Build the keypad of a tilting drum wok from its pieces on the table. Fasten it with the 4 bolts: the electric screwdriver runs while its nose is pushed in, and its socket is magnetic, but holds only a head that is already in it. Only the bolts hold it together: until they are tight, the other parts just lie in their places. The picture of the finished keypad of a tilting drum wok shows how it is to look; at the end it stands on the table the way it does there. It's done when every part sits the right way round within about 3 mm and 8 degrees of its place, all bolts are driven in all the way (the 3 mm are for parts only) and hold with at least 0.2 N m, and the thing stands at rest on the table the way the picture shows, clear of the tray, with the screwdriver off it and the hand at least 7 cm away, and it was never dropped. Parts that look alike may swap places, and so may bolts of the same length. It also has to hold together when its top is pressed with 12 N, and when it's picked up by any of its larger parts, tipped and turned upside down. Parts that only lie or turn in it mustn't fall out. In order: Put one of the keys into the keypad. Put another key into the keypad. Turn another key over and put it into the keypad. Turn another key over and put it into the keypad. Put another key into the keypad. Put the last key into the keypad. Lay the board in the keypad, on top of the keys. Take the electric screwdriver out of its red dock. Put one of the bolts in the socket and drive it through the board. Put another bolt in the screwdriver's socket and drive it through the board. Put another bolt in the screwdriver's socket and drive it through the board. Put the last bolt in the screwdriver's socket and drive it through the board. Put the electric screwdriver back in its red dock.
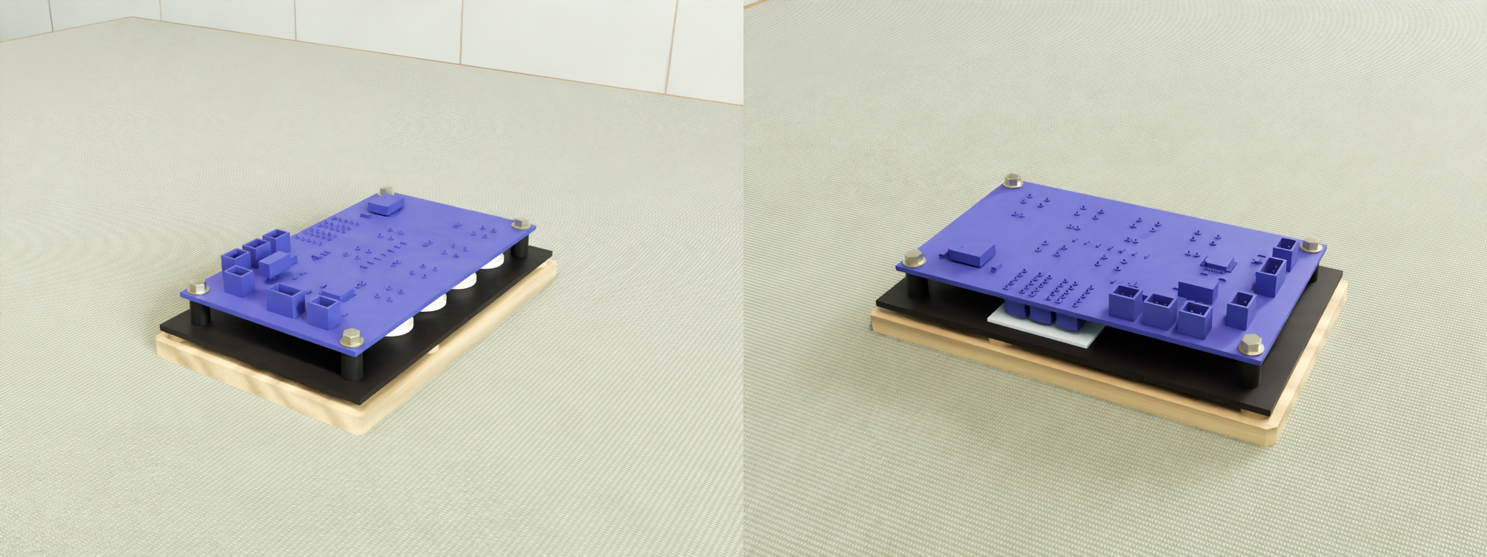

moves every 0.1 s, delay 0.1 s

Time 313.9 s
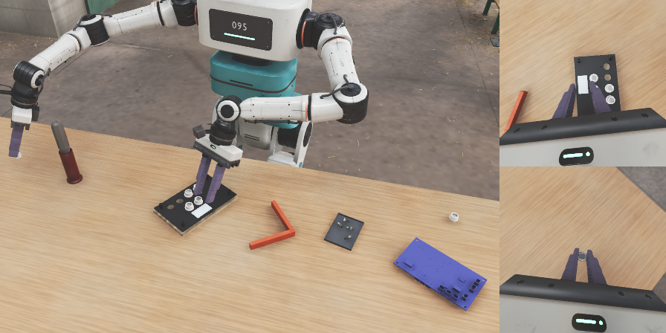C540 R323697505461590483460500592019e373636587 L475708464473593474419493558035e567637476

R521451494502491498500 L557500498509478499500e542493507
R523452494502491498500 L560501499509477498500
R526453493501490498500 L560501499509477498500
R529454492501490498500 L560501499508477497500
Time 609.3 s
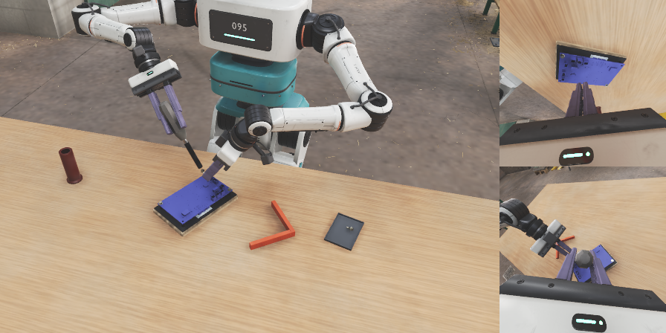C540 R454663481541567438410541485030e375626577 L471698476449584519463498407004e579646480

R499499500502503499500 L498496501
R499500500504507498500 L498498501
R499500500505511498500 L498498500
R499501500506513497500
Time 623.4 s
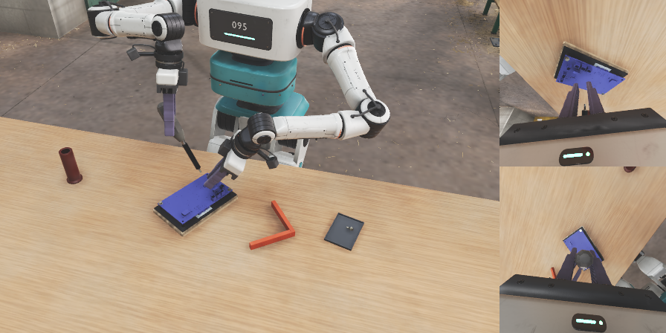C540 R450663477494598480487519597030e401613541 L473704475447583520486514402014e580654484

R506506463494463512500 L496500495524466493500
R508506462493462513500 L496500495526465493500
R508505462494462514500 L496500495526465493500
R507507464495465514500 L495500495526465492500
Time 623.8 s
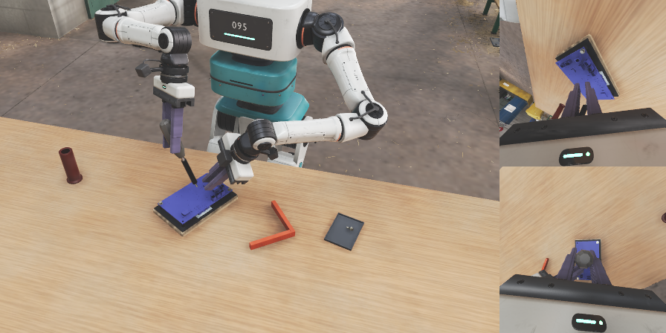C540 R453667460491594467429517569030e409614535 L471704472445580523541550424014e578656484

R505509468495469514500 L495499494526465492500
R504511475495475511500 L495499495527466492500
R504513481497482508500 L496500495528466492500
R503514488498489506500 L496500495527466491500
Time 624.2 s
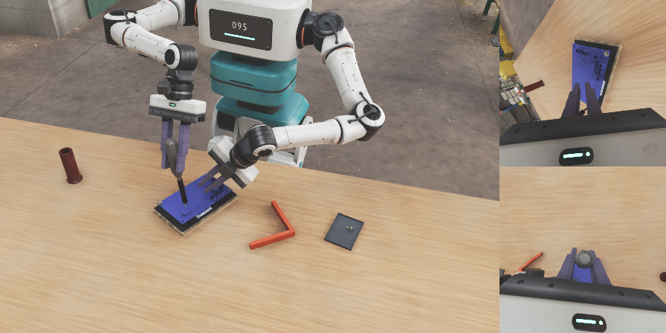C540 R455672447490590457405505532030e414616532 L469704470442577525575563480014e577656484

R502513493499494503500 L496500495527467491500
R501510498499497501500 L495499495528467491500
R499507500 L495499495529467491500
R500504501500500500500 L496500495528469491500
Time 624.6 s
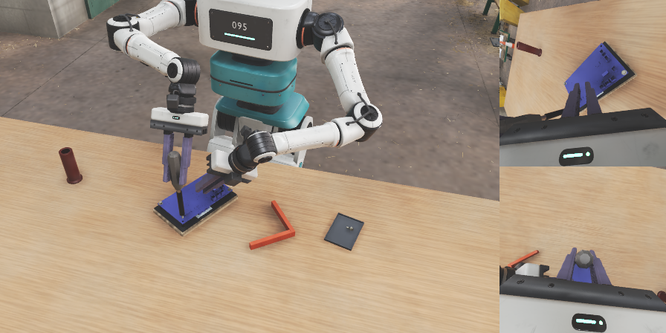C540 R456677444490589455403501524030e414618532 L467703468439575527578550537014e575657483

R500501501 L497502494527470491500
L497505495523474492500
L497508497519479493500
L498510498514485495500
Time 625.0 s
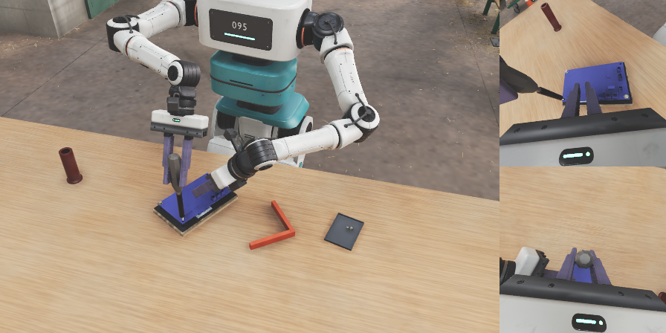C540 R456678444490589455403500523030e414619532 L465705465436571529552513584014e573658483

L499510498509490497500
L500509499505495498500
L500507500
hold
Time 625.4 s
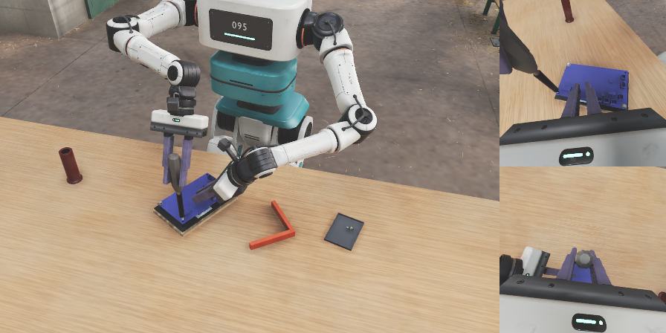C540 R456678444490589455403501524030e414619532 L465709464436571529541500591014e572659484

hold
hold
hold
L500500500
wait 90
L500501501
R501500500 L500504501500499501500
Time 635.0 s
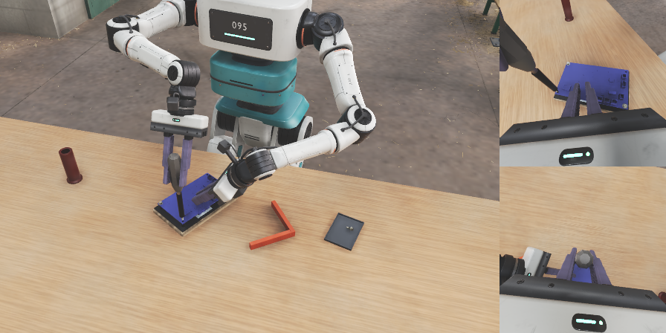C540 R456678444490589455403501524030e414619532 L465710464436571529541500591014e572659484

R501501500 L500507501
R501502500 L500506501
L499505501
R500501501 L500504501
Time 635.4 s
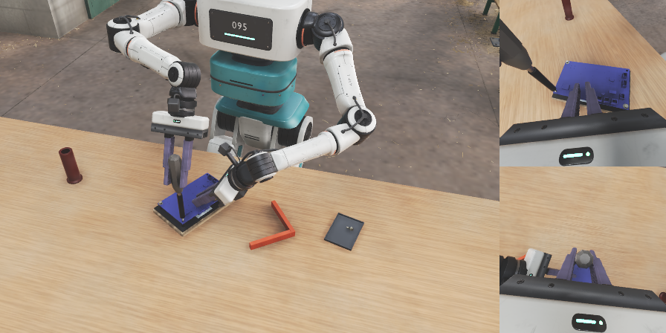C540 R456679444490589455403501524030e414619532 L464712465435570529540500591014e572660485

L500503500
R500500500 L500503500
R500500499 L500503500
L500504500
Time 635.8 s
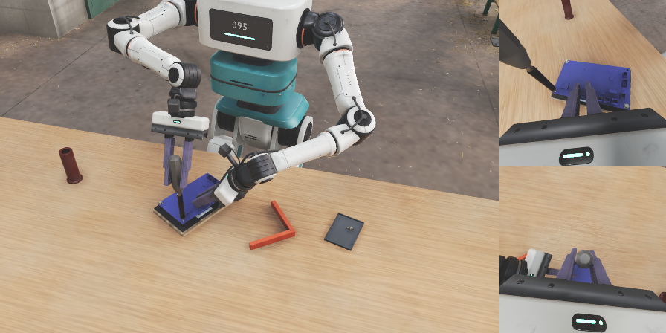C540 R456679444490589455403501524030e414620532 L465713465435570529541500591013e572661485

R501500500
R501500501
R500500501
R498500501
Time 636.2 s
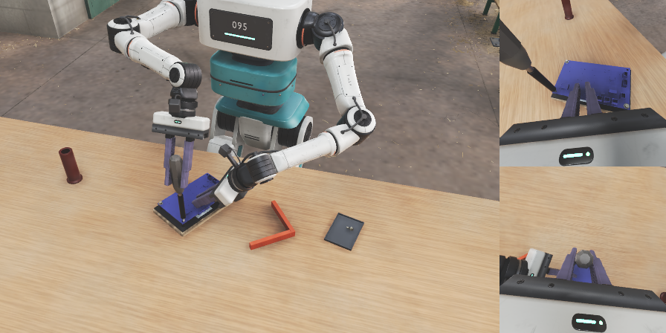C540 R456679445490589455403501524030e414620532 L465713465434570529541500591013e572661485

hold
R498500499
hold
R500501499
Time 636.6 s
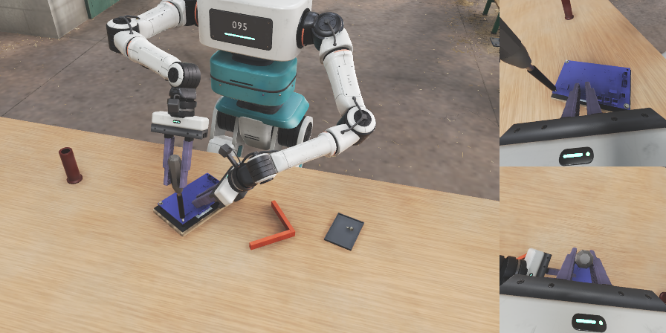C540 R456679445490589455403501524030e414620532 L465713465434570529541500591013e572661485

R501501499
R501502499
hold
R500502500
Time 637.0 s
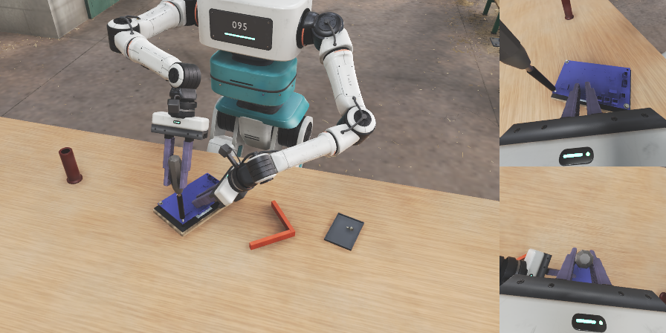C540 R456680444489589455403500524030e414620532 L464713465434570529541500591013e573661485

R500499501500500500500
hold
R500499500
Re501492500 Le502498498
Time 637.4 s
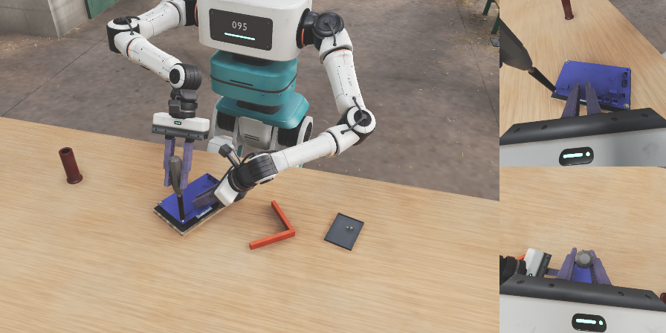C540 R456680445489588454403500524030e414620532 L464713465434570529541500591013e573661485

hold
hold
hold
hold
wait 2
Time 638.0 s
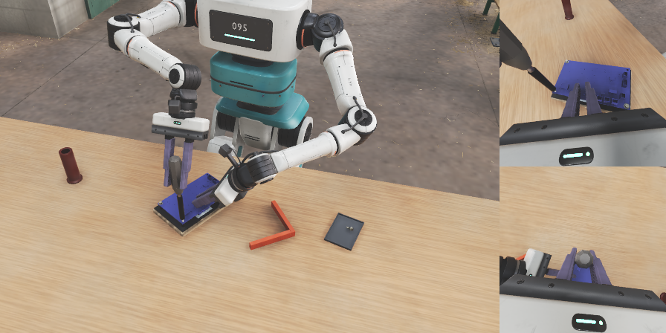C540 R456680444489588455403500524030e414618532 L464713465434570529540500591013e573660484

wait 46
R500502500
R500505500
R500507500
R500506500
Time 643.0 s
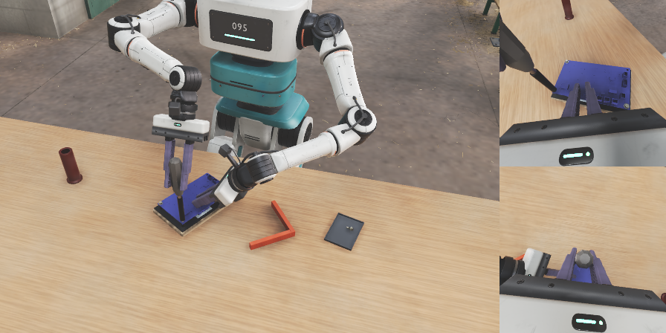C540 R456682444489588454403500524030e414619532 L464713465434570529540500591013e573660484

R500508500
R500508500
hold
R500507500
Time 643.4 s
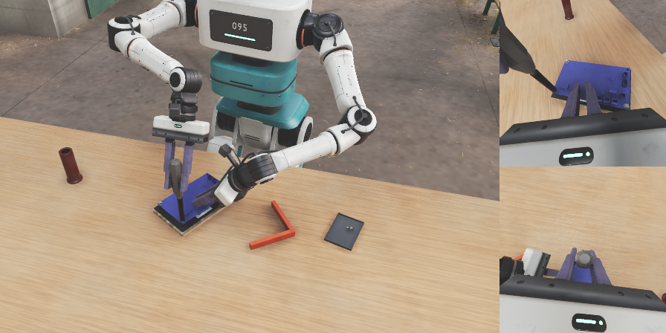C540 R456682444489588454403500524030e414619532 L464713465434570529540501591013e573660484

hold
R500508500
hold
hold
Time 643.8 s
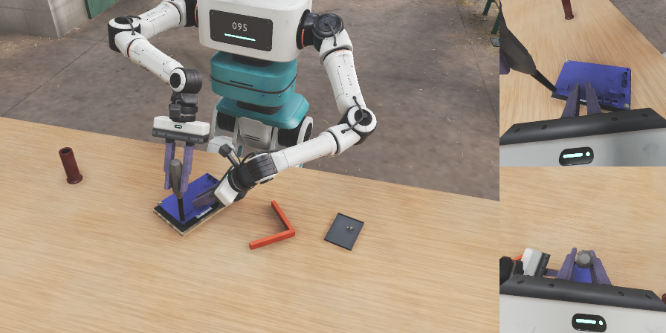C540 R456683444489588454403500524030e415619532 L464713465434570529540501591013e573660484

R500508500
hold
R500508500
hold
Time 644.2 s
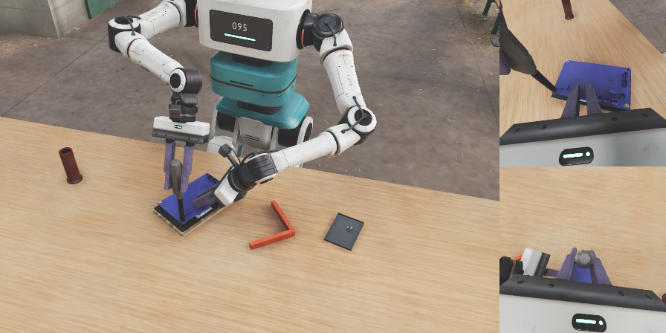C540 R456683444489588454403500524030e415620532 L464713465434570529540501591014e573660484

R500508500
R500509500
hold
hold
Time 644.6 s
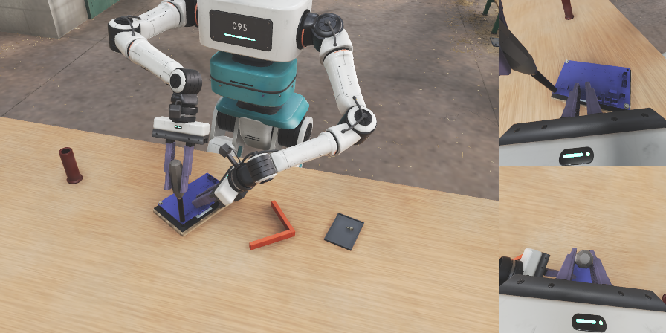C540 R456683444489588454403500524030e415620532 L464713465434570528540501591014e573660484

hold
hold
hold
hold
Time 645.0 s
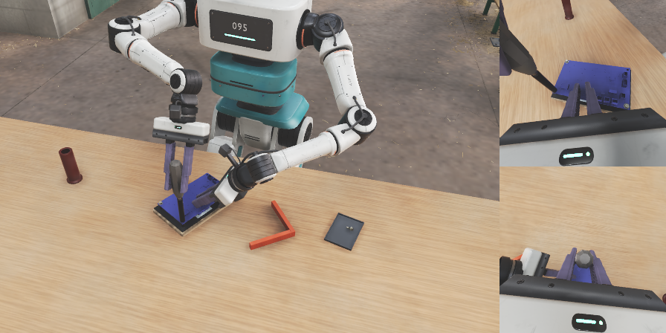C540 R456683444489588454403500524030e415620532 L464713465434570529540501591014e573660484

R500509500
hold
hold
hold
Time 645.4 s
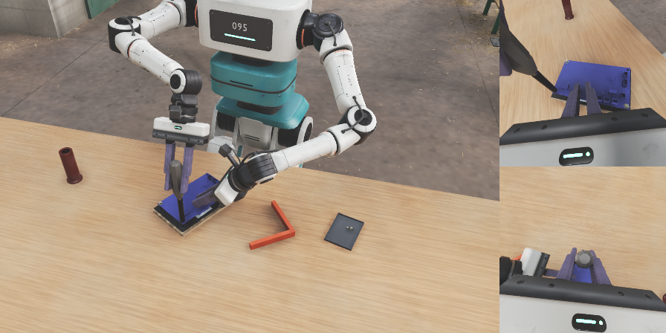C540 R456684444489588454403500524030e415620532 L464713465434570528540501591014e573660484

hold
hold
R500509500
hold
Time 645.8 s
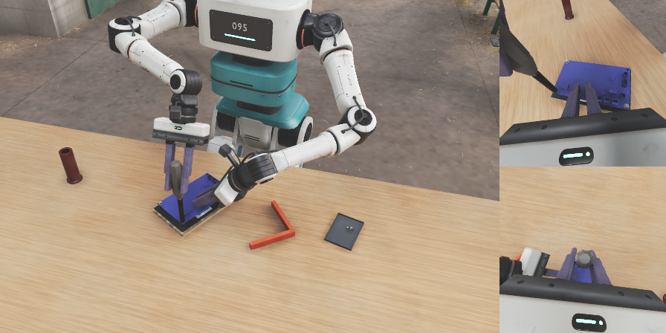C540 R456684444489588454403500524030e415620532 L464713465434570528540501591014e573660484

hold
hold
hold
hold
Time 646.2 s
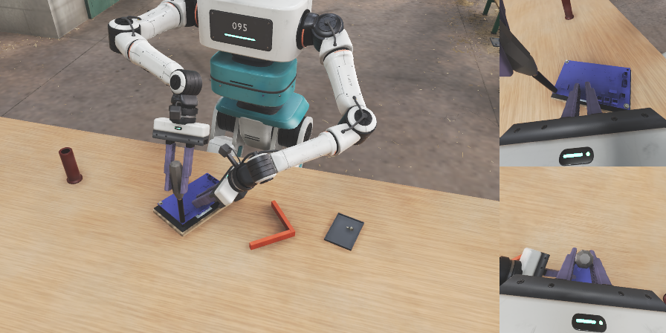C540 R456684444489588454403500523030e414620532 L464713465434570528540501591014e573660484

hold
hold
hold
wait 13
Re500495500
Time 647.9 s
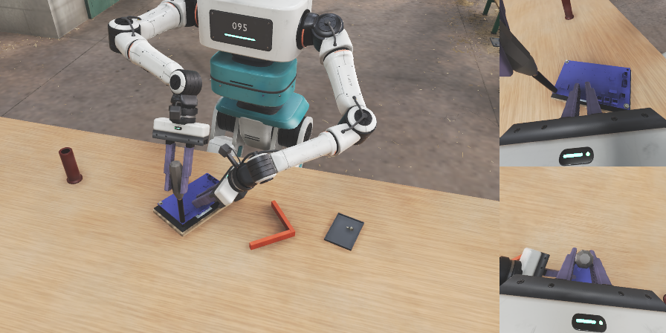C540 R456684444489588454403500524030e415620532 L464713465434570528540501591014e573660484

Le500501500
Re500500500
hold
hold
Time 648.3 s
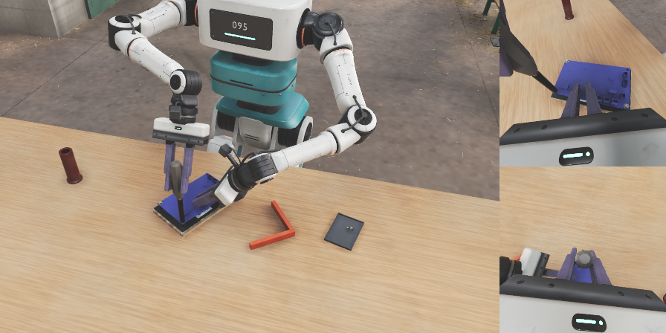C540 R456684444489588454403500524030e415618532 L464713465434570529540501591013e573660484

hold
hold
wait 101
R500505500
R500501500
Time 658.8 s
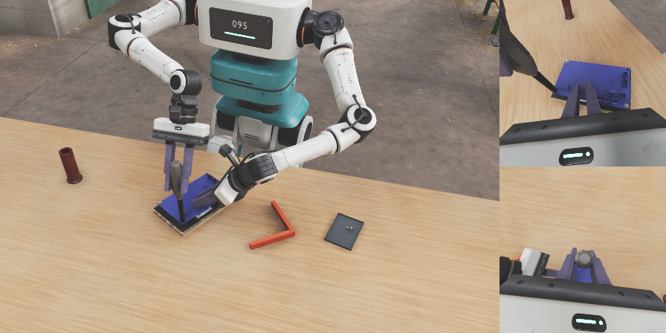C540 R456684444489588454403500524030e415618532 L464713465434570528540501591014e573659484

R500495500
R500491500
R500485500
R500481501
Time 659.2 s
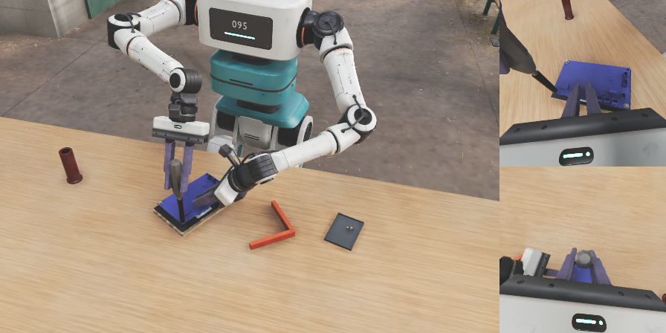C540 R456681444489588455403500524030e415616532 L464713465434570529540500591013e573659484

R499487501 L500501500
R497493502499501498500 L501497500
R492494507497502495500 L505493500499500499500
R487492513496502493500 L511489499498500498500
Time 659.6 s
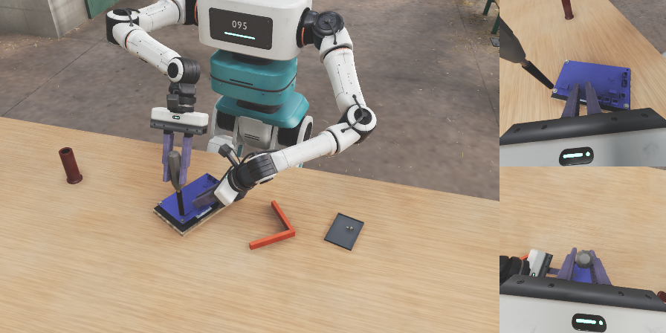C540 R455676445491588454403503525030e411614534 L465712465435570529540500591014e574658484

R482491519495503489500 L521489497497501496500
R477492523494504485500 L530490496496502494500
R471492528493505482500 L541494494495503493500
R468491532493505479500 L550498494494503491500
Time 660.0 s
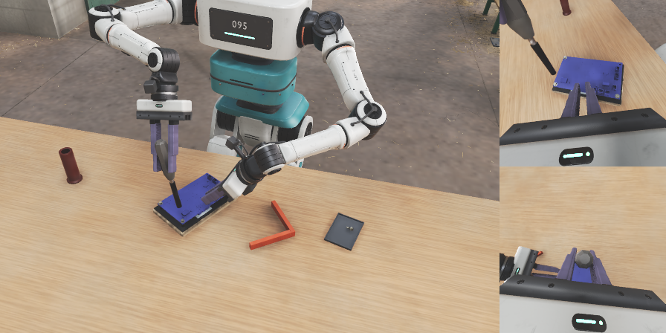C540 R446672454504584446407523528030e391617550 L476708463440576526542503591014e583653484

R467492534493505478500 L556501493493503490500
R468492532494505480500 L558502493493504489500
R474493526496504483500 L558502493494504489500
R480495520497502486500 L558502493494504489500
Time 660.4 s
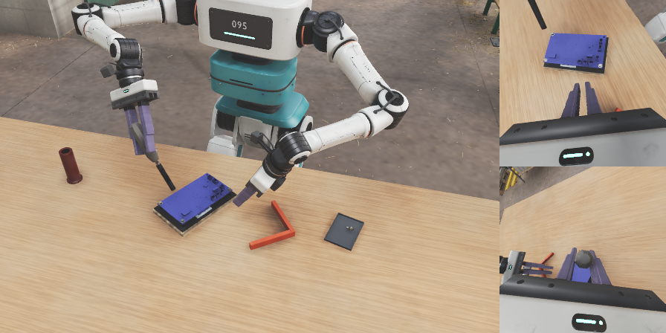C540 R432669468524573437421553531030e375625576 L500708460454587519547505588014e597646488

R485497514498502490500 L558502492494505489500
R490497509498501493500 L558501493494505489500
R495498504 L559501492494504489500
L559501492494504489500
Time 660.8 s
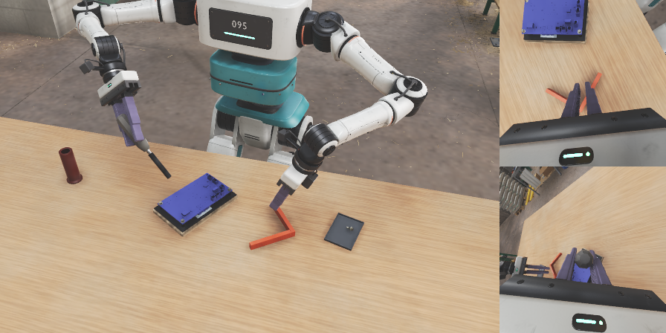C540 R426667474533567434430565530030e373627586 L526709457470594513554506584014e608639494

R500500500500501500500 L560501492494504488500
L560502493494504488500
L555504494495504489500
R500499500 L549506494496504490500
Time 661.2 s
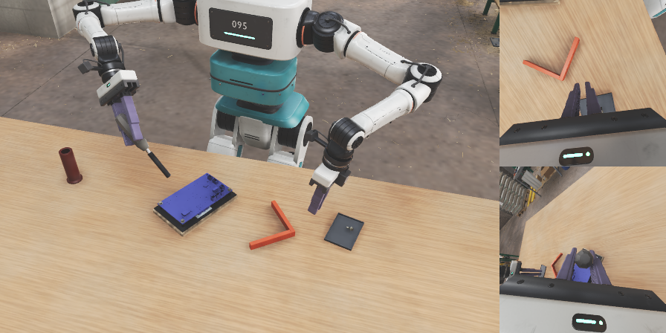C540 R426668474533567433430565531030e373627586 L549709454485599506559504581014e615635500

L540510495497503492500
L531513496497502494500
L520514497498502496500
L511513499499501497500
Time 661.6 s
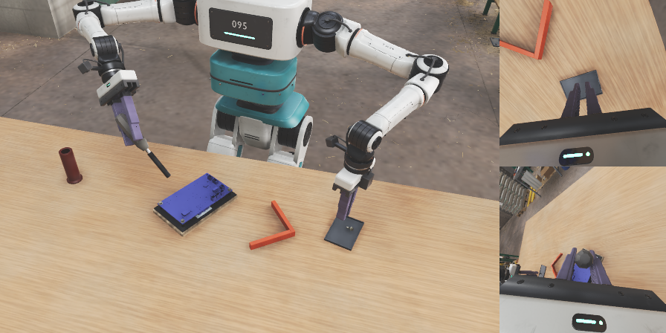C540 R426667474533567433430565531030e373627586 L568714451497600501563501578014e620632505

L503511500
L500508500
L500505500
hold
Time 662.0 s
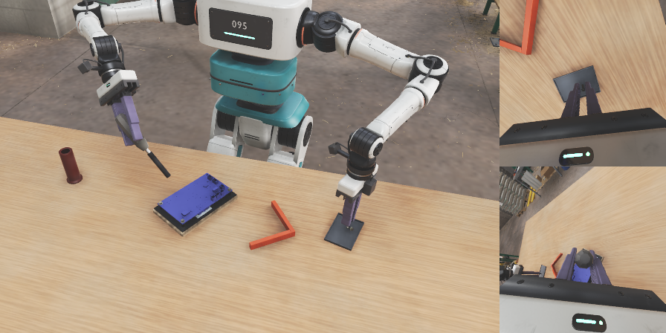C540 R426667473533567433430565531030e373627586 L570718451499600500564500577014e620633505

hold
hold
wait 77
L500502500
L500505500
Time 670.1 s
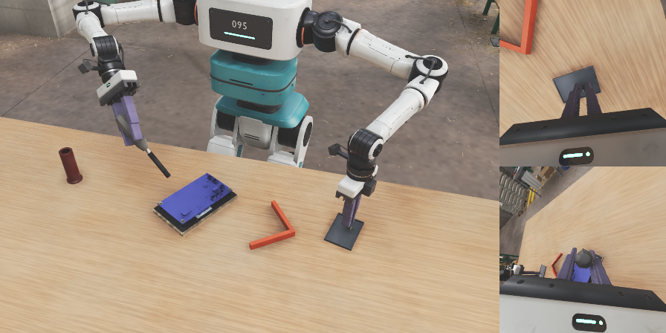C540 R426668474533567433430565531030e373627586 L570719451499600500564500577014e620633505

L500508500
L500508499
L500507500
L500506500
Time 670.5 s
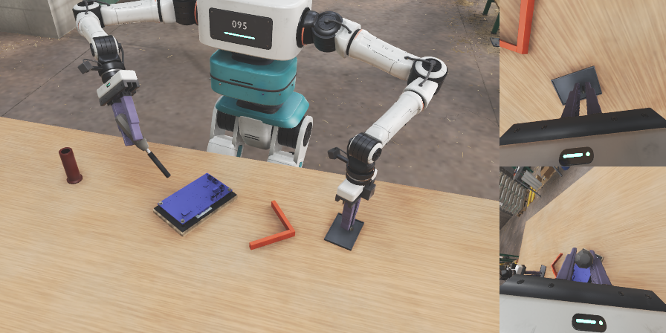C540 R426668473533567433430565531030e373627586 L570722451499600500564500577014e619634505

L500504500
L500502500500500500486
hold
hold
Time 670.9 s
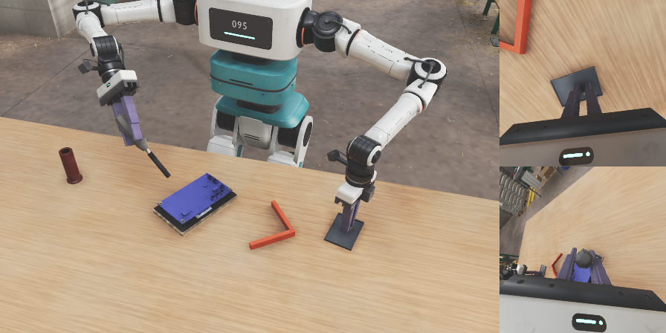C540 R426668473533567433430565531030e373627586 L570723451499600500564500577014e619635504

hold
hold
hold
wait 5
Le500507502
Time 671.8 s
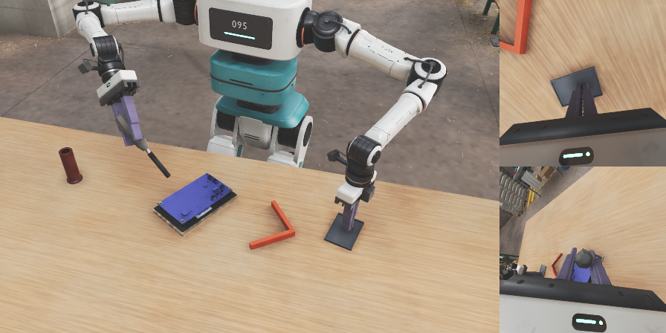C540 R426668473533567433430565531030e373627586 L570723451499600500563500577004e619635504

hold
L500501501
hold
hold
hold
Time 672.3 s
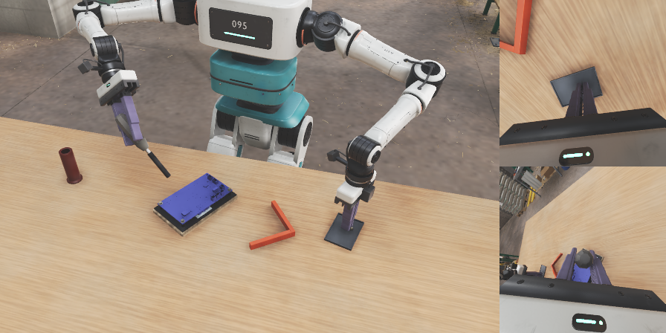C540 R426668474533567433430565531030e373627586 L570723451499600500563500577004e619637505

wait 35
L500497500
L500493500500501500500
L496488500500503501500
L490486501499506501500
L481485502498512503500
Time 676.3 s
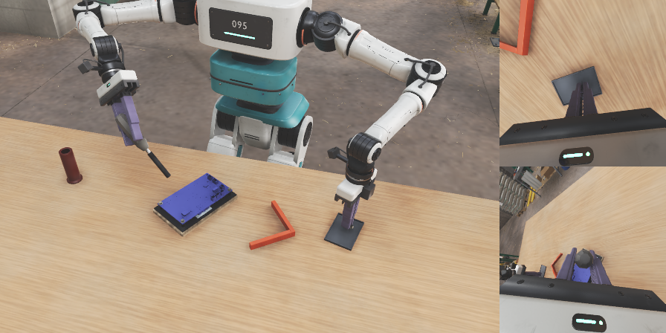C540 R426668473533567433430565531030e373627586 L569720451498600500566501575004e619636505

L472485504497518505500
L461488505495525506500
L452491506494531507500
L446493507492534508500
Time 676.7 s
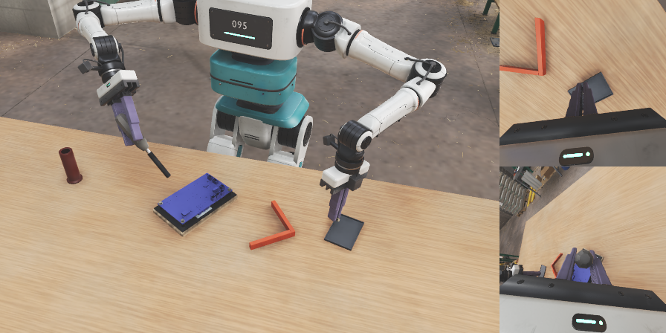C540 R426667474533567433430565531030e373627586 L554714453491599496586510550004e618637503

L442494507490536508500
L442495507489536507500
L442494505488536507500
L442494506486536507500
